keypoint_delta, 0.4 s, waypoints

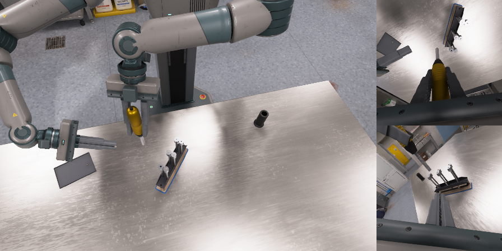R -244 735 341, 92 39 7, -23 67 -71, 2. L -132 594 322, -3 91 -41, 100 0 -9, 33. Camera 922, 2 87 50, 100 -3 0

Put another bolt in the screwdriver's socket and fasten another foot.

R572534493510452502522428499 L500499499468500505533500499
